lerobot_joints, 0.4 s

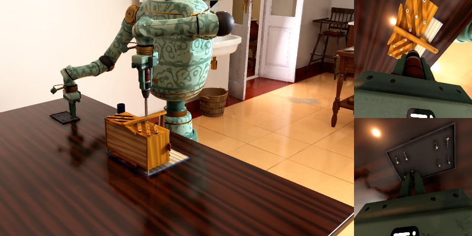R joints 24 28 -23 88 72 -118 -112, 448 -294 28, 0 0 -100, -15 -99 0, 11. L joints 115 57 -110 103 -112 103 -63, 465 313 317, 0 1 -100, -97 -26 0, 35. Torso joints 371. Base. Camera 1432 1478 757, -65 -67 -36, -72 70 1
{"right_j1.pos": 24.4, "right_j2.pos": 27.8, "right_j3.pos": -23.2, "right_j4.pos": 88.0, "right_j5.pos": 72.2, "right_j6.pos": -117.6, "right_j7.pos": -111.9, "right_grip.pos": 10, "left_j1.pos": 115.4, "left_j2.pos": 57.5, "left_j3.pos": -109.7, "left_j4.pos": 103.5, "left_j5.pos": -112.3, "left_j6.pos": 102.6, "left_j7.pos": -63.4, "left_grip.pos": 32, "t1.pos": 370.6, "forward.pos": 0.0, "left.pos": 0.0, "turn_left.pos": 0.0}

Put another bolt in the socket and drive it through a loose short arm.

{"right_j1.pos": 24.2, "right_j2.pos": 27.3, "right_j3.pos": -23.7, "right_j4.pos": 86.4, "right_j5.pos": 70.1, "right_j6.pos": -114.9, "right_j7.pos": -113.7, "right_grip.pos": 10, "left_j1.pos": 114.9, "left_j2.pos": 57.7, "left_j3.pos": -109.7, "left_j4.pos": 103.9, "left_j5.pos": -112.6, "left_j6.pos": 102.1, "left_j7.pos": -62.8, "left_grip.pos": 23, "t1.pos": 370.7, "forward.pos": 0.0, "left.pos": 0.0, "turn_left.pos": 0.0}
